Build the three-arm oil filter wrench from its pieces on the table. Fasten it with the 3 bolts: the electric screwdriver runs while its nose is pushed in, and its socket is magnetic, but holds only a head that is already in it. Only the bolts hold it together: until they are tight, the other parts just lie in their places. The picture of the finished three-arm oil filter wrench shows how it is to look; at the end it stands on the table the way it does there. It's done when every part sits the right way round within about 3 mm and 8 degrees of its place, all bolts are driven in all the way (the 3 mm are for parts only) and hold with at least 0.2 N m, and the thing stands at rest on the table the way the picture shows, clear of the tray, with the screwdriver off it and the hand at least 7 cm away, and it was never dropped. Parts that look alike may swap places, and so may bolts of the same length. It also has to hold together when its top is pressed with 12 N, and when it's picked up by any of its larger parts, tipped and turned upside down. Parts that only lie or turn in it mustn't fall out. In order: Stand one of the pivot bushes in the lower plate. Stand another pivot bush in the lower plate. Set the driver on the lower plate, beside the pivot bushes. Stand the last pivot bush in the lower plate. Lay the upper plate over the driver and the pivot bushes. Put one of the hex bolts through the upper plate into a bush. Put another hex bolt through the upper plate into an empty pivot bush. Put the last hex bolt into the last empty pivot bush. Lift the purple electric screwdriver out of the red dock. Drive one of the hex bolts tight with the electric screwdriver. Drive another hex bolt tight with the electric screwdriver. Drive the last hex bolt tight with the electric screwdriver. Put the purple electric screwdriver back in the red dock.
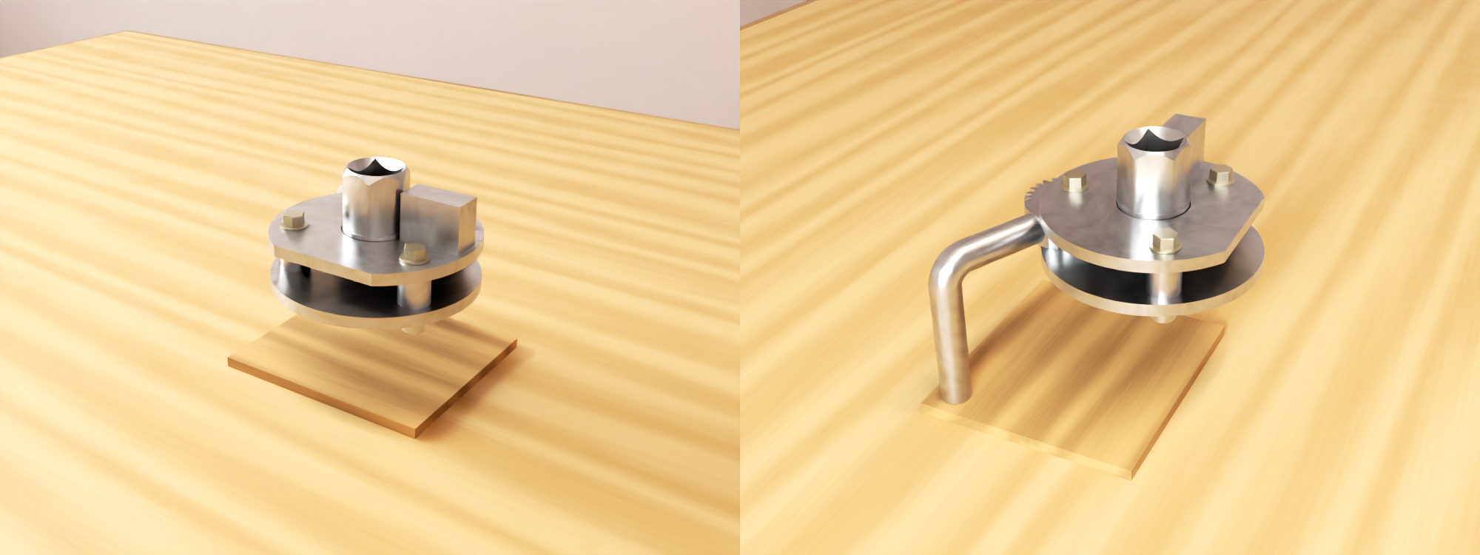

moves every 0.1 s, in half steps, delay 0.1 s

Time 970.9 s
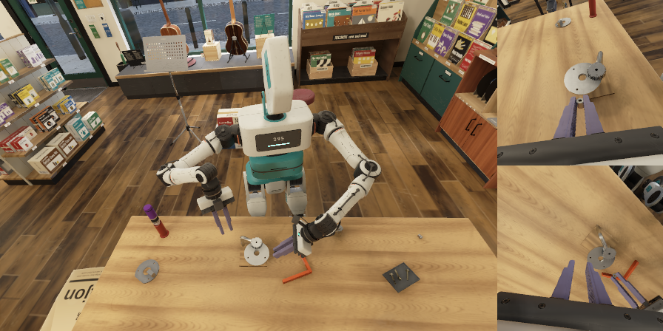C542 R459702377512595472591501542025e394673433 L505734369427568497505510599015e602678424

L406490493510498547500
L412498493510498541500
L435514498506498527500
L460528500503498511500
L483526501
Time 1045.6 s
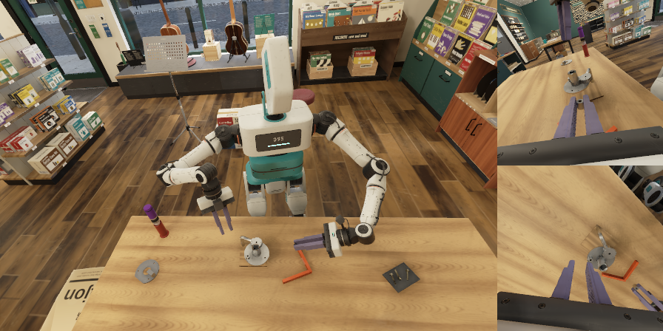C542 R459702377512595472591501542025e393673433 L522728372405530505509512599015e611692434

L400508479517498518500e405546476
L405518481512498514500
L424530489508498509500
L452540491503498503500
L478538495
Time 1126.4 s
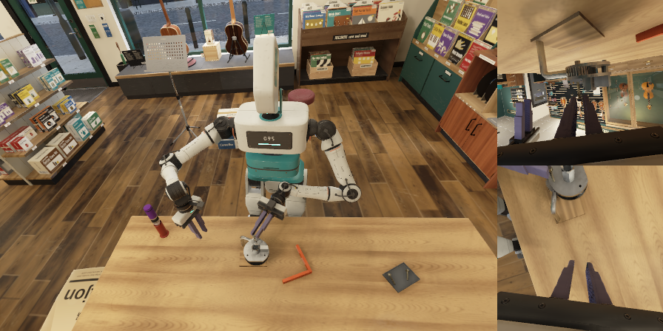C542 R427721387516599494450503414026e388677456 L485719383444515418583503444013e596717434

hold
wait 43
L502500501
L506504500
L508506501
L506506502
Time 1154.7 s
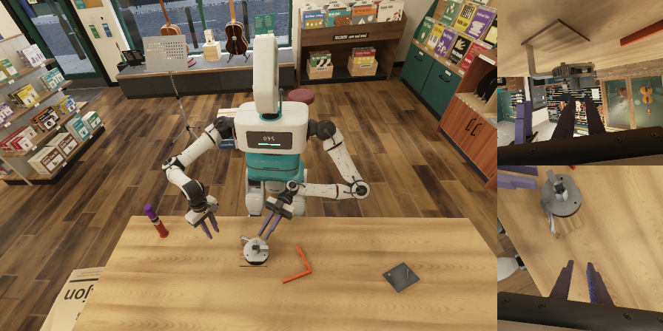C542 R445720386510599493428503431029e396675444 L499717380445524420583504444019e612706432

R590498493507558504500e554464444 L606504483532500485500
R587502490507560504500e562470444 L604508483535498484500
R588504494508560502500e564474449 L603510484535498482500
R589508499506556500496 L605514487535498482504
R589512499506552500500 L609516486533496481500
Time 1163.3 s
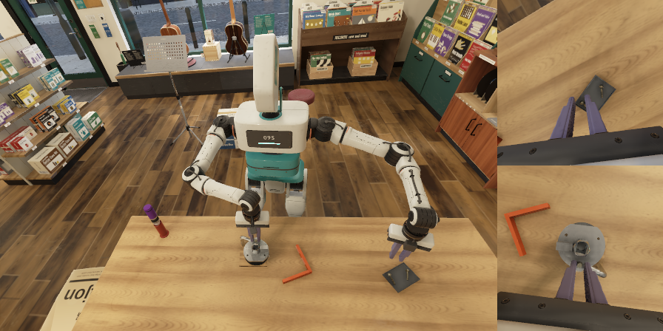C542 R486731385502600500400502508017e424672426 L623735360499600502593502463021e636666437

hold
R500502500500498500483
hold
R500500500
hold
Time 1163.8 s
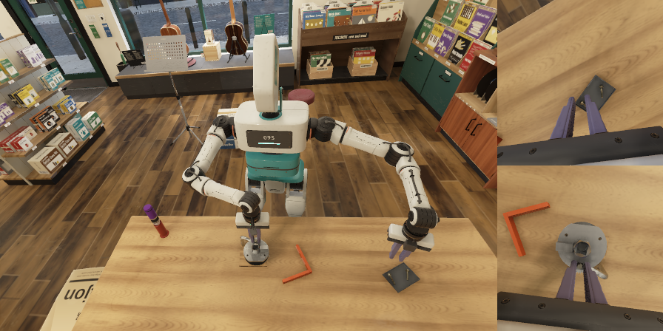C542 R486732385503600500400503508009e424673426 L623735360499600502593502463021e636666437

hold
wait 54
R500492500
R502478501
R502466501
R502460501
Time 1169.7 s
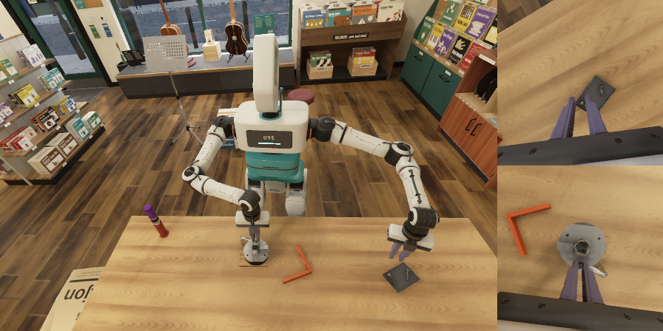C542 R486728385503600500400503508009e424671425 L623735360499600502593502463021e636666437

R503448497
R508432488e512450489
R517434472
R528452452e552454483
R531484441 Le500498500
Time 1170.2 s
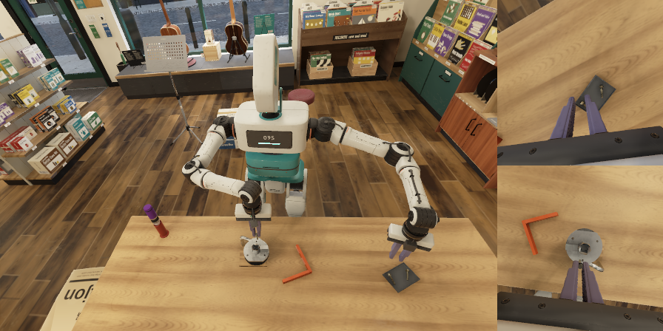C542 R490712379503600501400503508009e432659422 L623734360499600503593502463021e636665437

R529518440
R525544455500500500500
R517550474
R506548489
R501530498
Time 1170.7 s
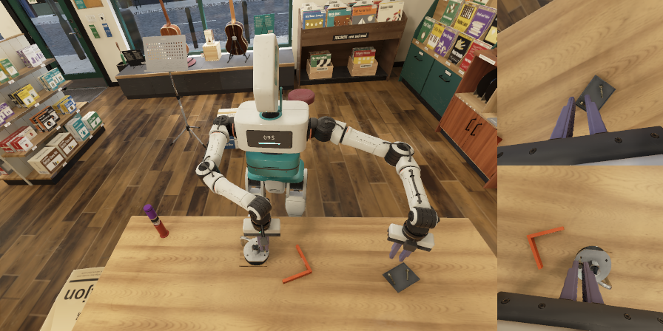C542 R496720369502600501400502508009e443661420 L623735360499600502593502463021e636666437

R498512499
hold
R500500500
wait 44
R500502500
R497504501498500499500
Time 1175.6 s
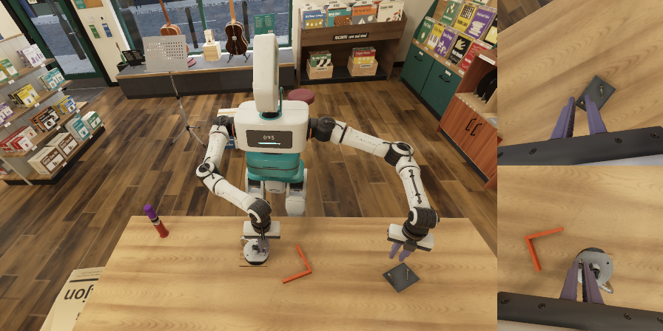C542 R495723369503600501400503508009e443663420 L623735360499600502593502463021e636666437

R497508501
hold
R500506500
R500506500
R498506499
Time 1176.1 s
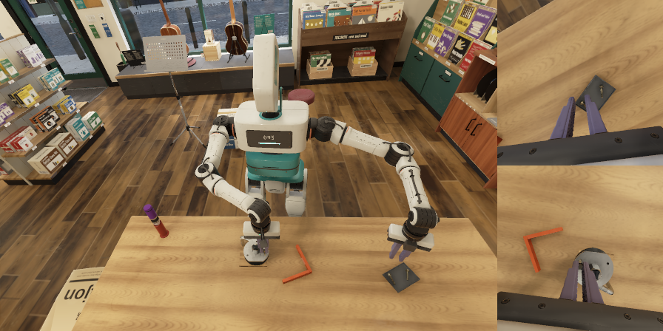C542 R495724369503600500400503508009e442664420 L623735360499600502593502463021e636666437

hold
hold
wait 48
R496504501
hold
R496504501
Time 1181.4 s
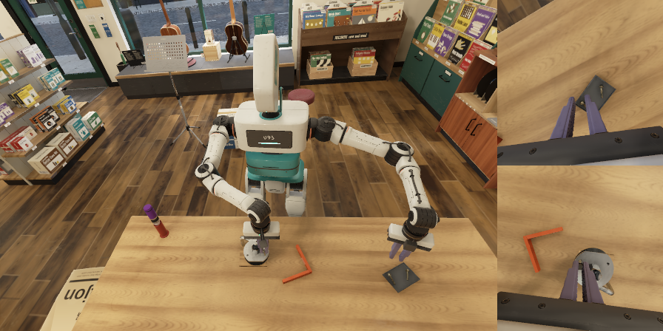C542 R495725369503600500400503507009e441664420 L623735360499600502593502463021e636666437

hold
R500502500
hold
hold
hold
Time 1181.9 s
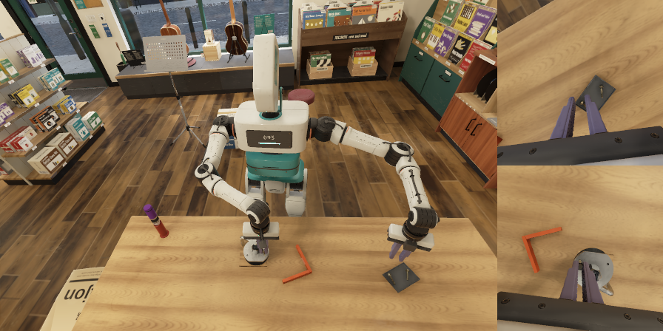C542 R495725369503600500400503508009e441665420 L623735360499600502593502463021e636666437

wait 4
R499504502
R499508502
R499510502
R499512502
R499512502
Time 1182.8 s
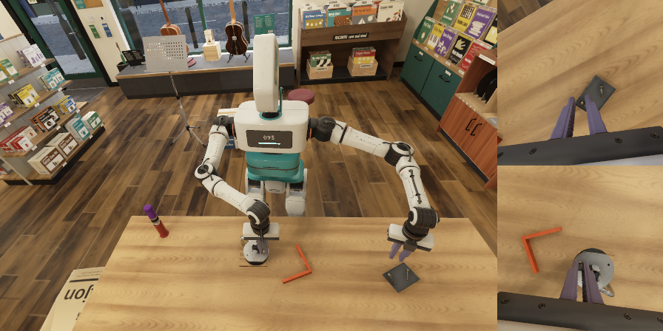C542 R495727369503600499400503508009e441666420 L623735360499600502593502463021e636666437

R499510502
R499510502
R499512502
R499512502
R499512502
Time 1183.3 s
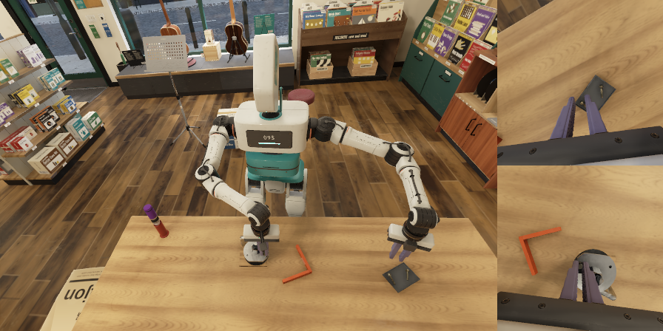C542 R495730369503600499400503508009e441667421 L623735360499600502593502463021e636666437

R499510502
R499508502
hold
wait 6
R499502502502500501514
R499502502502500501507
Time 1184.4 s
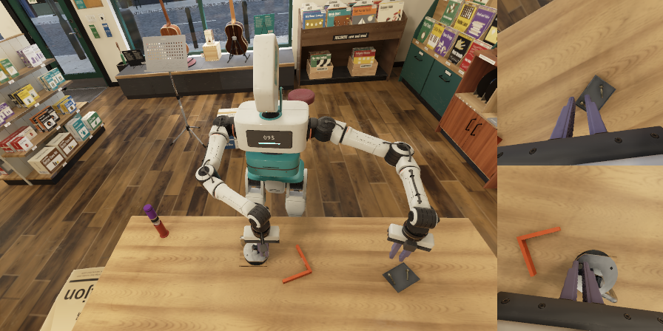C542 R495732369503600500400503508009e441668421 L623735360499600502593502463021e636666437

R499500502
hold
hold
hold
hold
hold
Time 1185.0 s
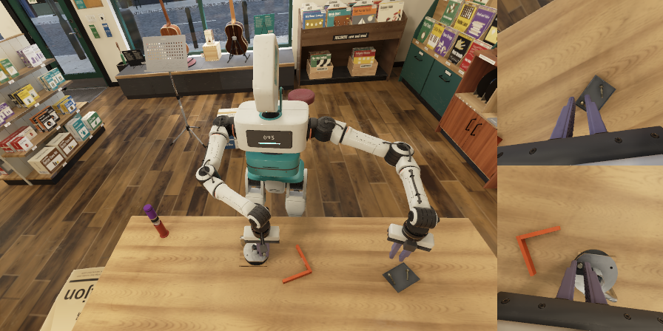C542 R495732369503600500400503508016e441668421 L623735360499600502593502463021e636666437

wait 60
R500488500 L514508496
R500472500 L533518494
R498456506 L556534490
R497446516 L571550487
R494446538500500500500 L560560490
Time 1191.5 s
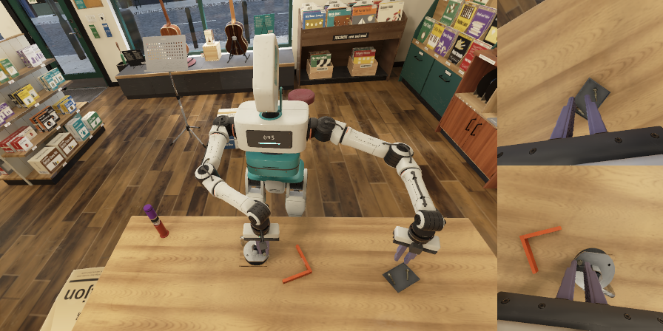C542 R494726370503600500400503508016e440665420 L630739359499600503593502463021e635667436

R491452562 L536564492
R487458580 L516548497
R487466588e443472514 L505522497
R488470591502500501500 Le501498498
R490472591e457470516
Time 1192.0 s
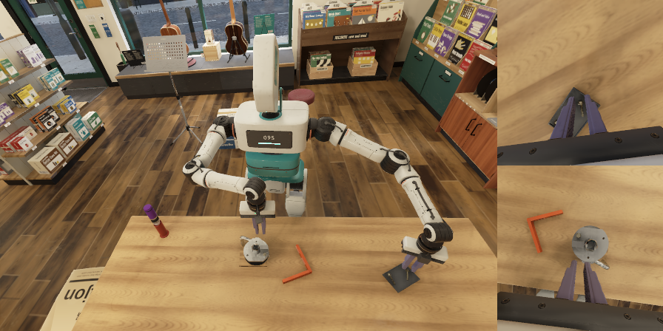C542 R492714387503600499400503508016e427660423 L639752357499600503593502463021e632672433

R492478577e466464514 Le500496500
R495486557
R498492533
hold
hold
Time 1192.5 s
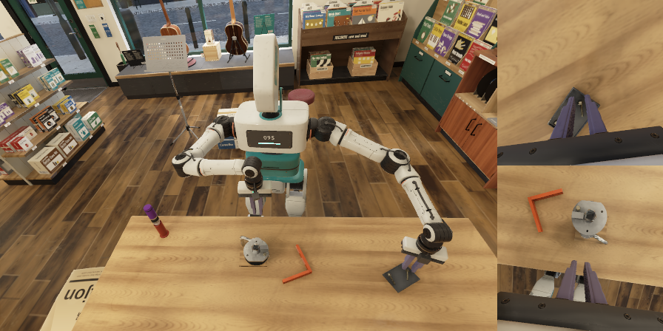C542 R490708405503600499400503508016e419653426 L639752357499600502593502463021e632671433

R500502500
hold
hold
hold
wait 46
L501502498512500495500
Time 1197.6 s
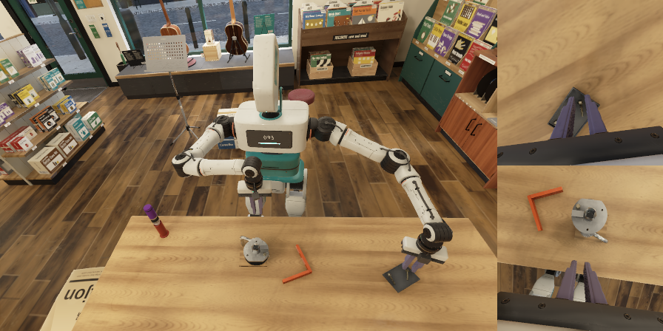C542 R490708405503600500400503508016e419653426 L639752357499600502593502463021e632671433

L499504497524500491500
L493508496517500493500
L496514499
L501512503
L500506500
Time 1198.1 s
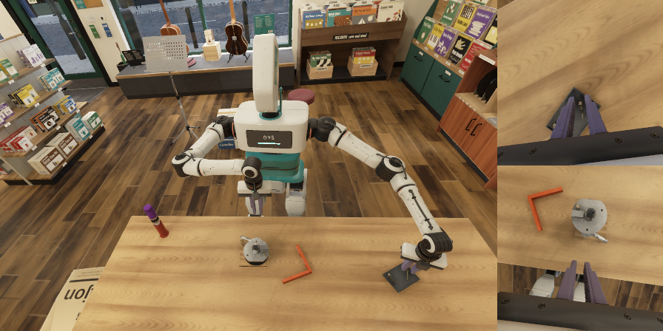C542 R490708405503600500400503508016e419653426 L639755357504599513593502464021e625674425

L499502497
L498502499502500501500
L500500500
L500500500500500500478
hold
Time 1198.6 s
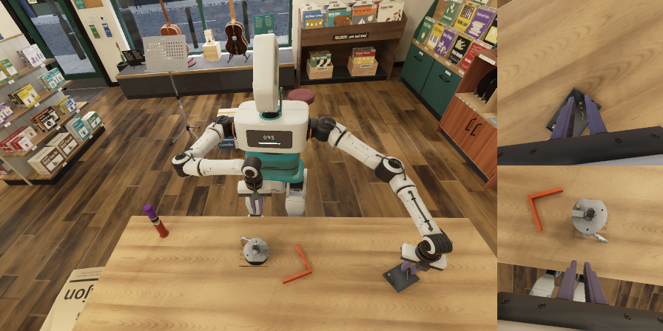C542 R490708405503600500400503508016e419653426 L639755356503599514593502464021e624674424

hold
hold
hold
hold
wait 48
L500496500
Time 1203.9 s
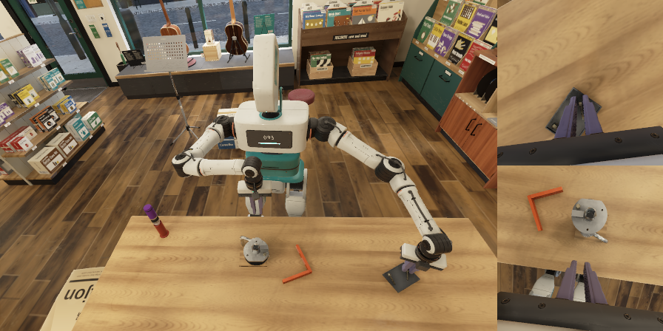C542 R490708405503600500400503508016e419653426 L639755356503599514593502464013e624674424

L498478499
L491456501
L465442506501494504500
L437436514501486511500
L415442515501476517500
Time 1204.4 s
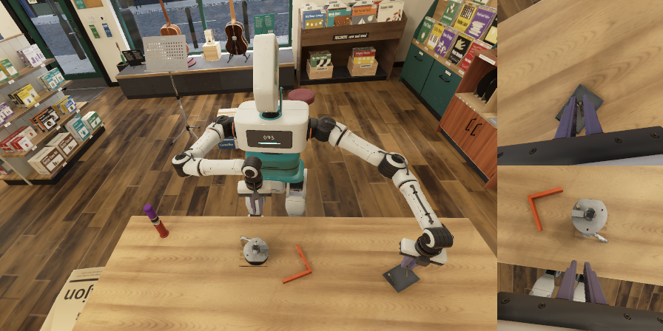C542 R490708405503600500400503508016e419653426 L633745357501599514594504467013e627671426

L400454517503466524500
L393464519506460529500e512494514
L393470519509458532500
L392472516510456535500
L391476514512456535500
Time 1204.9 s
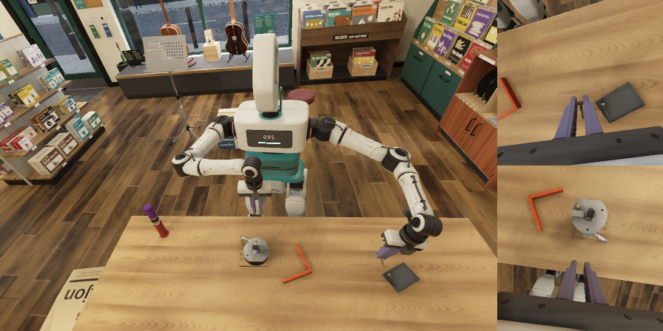C542 R490708405503600500400503508016e419653426 L604733362469594512595530505013e632669432

L389474511516458535500
L388472511518460535500
L389476513521460534500e507504511
L393480519523460534500
L391480518525462535500
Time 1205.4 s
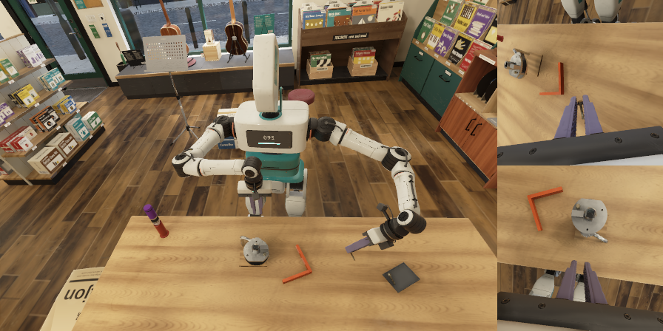C542 R490708405503600500400503508016e419653426 L575727367438578509572552547013e634671435

L390480518527466534500
L388482515529468534500
L388480511531468535500
L387480512533470536500
L388480517535474536500e487526494
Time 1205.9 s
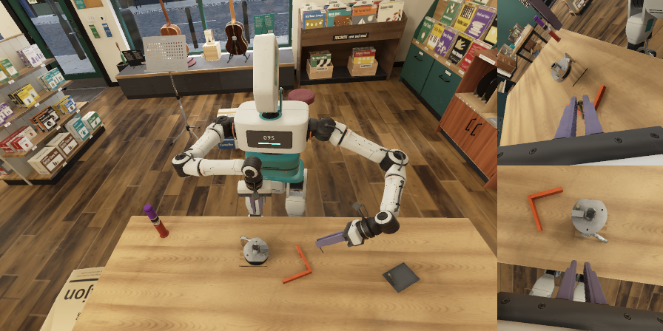C542 R490708405503600500400503508016e419653426 L544722372415552505535550579013e633677436

L391480518535476534500
L396482517537478535500
L398484516537480535500
L398486516537484535500
L396488517537488535500e451578497
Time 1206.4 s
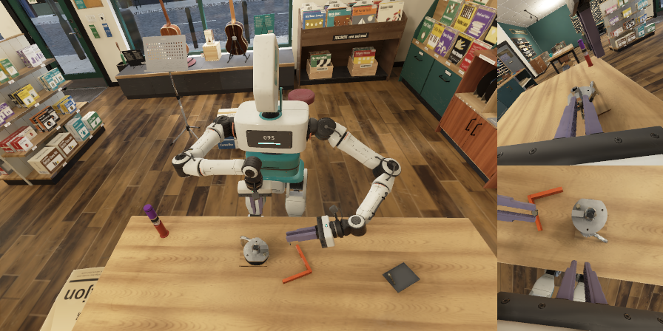C542 R490708405503600500400503508016e419653426 L514718378402520501506525597013e626688434

L394490517536490532500e437594505
L400502517529492526500e432588508
L409514517521494519500
L433526512512496510500
L462536507505498504500
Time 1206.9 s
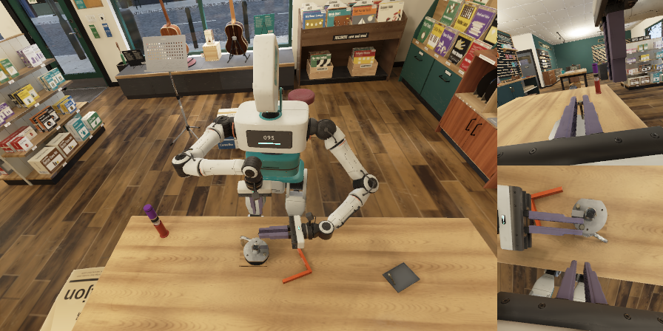C542 R490708405503600500400503508016e419653426 L489719383400499497497501600013e612707434

L485528501
L496514499
hold
hold
hold
hold
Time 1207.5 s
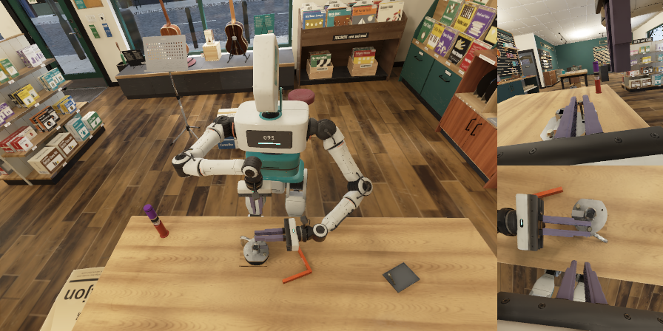C542 R490708405503600500400503508016e419653426 L486724383400498496496500600013e607711435

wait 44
L502502501
L504506501
L502508501
L500506500
L498506499
L498506499
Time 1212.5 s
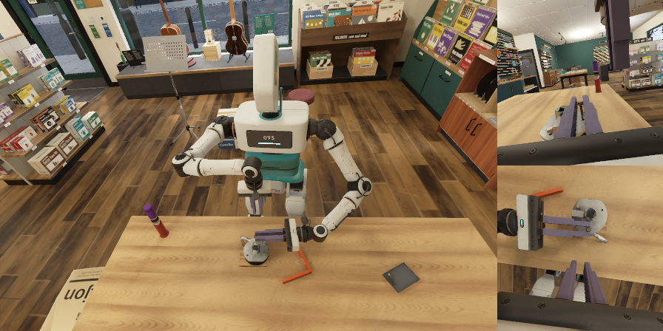C542 R490708405503600500400503508016e419653426 L486725383400498496496500600013e606712436

L500504500
L500502500
hold
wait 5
L500502500
L500506500
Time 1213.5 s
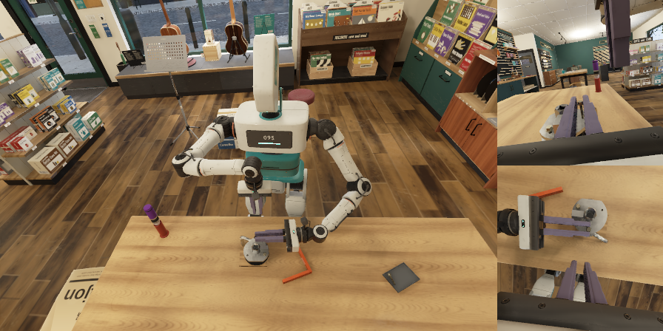C542 R490708405503600500400503508016e419653426 L486726383400498496496500600013e606712436

L500510500
L501512498
L501510498
L501510498
L501512498498500499500
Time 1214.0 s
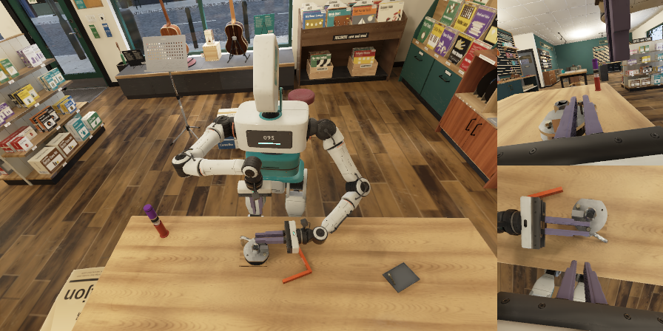C542 R490708405503600500400503508016e419653426 L486729383400498497497500600013e605713436

L500512500
L500512500
L500510500
L502508501
L502506501
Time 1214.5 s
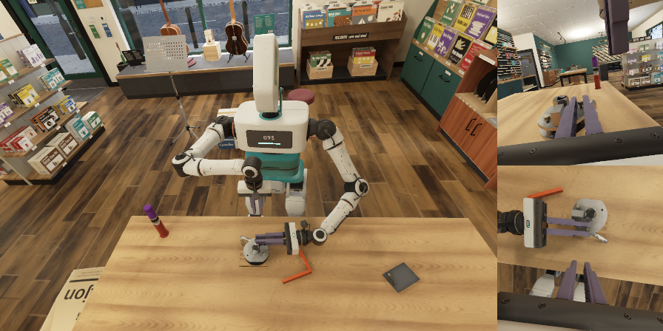C542 R490708405503600500400503508016e419653426 L486732383400498497497501600013e604714437

hold
Le496506505
L500500500
hold
hold
